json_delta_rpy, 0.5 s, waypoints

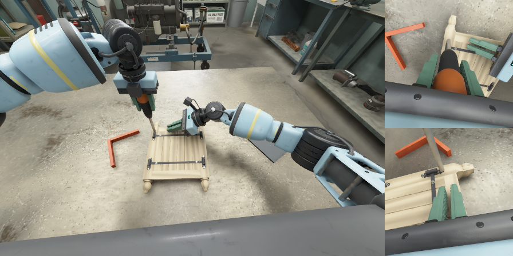R 570 56 805, 8 88 -47, 100 -9 0, 8. L 567 124 937, 0 0 -100, -7 -100 0, 37. Base. Head -5 52. Camera 199 -7 1269, 62 -5 -79, -9 -100 0

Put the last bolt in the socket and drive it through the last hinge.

{"right": {"position": {"x": 0.4, "y": -0.4, "z": -3.9}, "rotation": {"roll": -0.5, "pitch": 0.2, "yaw": 0.1}, "grip": 0.08}, "left": {"position": {"x": 0.9, "y": 0.4, "z": -8.1}, "rotation": {"roll": -0.1, "pitch": 0.1, "yaw": 0.0}, "grip": 0.00}, "base": {"forward": 0.0, "left": 0.2, "turn_left": 0.0}}
